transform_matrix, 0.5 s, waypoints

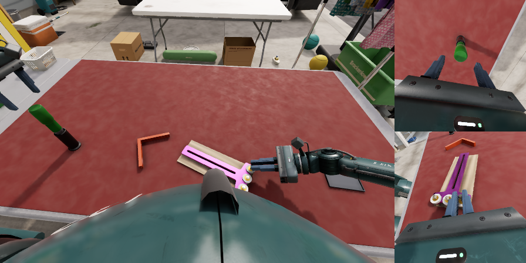R 385 -165 814, 8 90 -43, 100 -9 0, 11. L 432 553 1017, 0 1 -100, -100 8 0, 70. Base. Camera 105 7 1325, 63 6 -78, 10 -100 0
right matrix: 0.042 0.996 0.078 0.385 0.423 -0.089 0.902 -0.165 0.905 -0.004 -0.425 0.814; gripper: 0.011
left matrix: -0.081 -0.997 0.002 0.432 -0.997 0.081 0.010 0.553 -0.010 -0.001 -1.000 1.017; gripper: 0.070
base: 0.000 0.000 0.000

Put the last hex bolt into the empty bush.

right matrix: 0.041 0.996 0.079 0.385 0.423 -0.089 0.902 -0.165 0.905 -0.004 -0.425 0.810; gripper: 0.000
left matrix: -0.083 -0.997 0.008 0.432 -0.997 0.083 0.002 0.553 -0.002 -0.007 -1.000 1.017
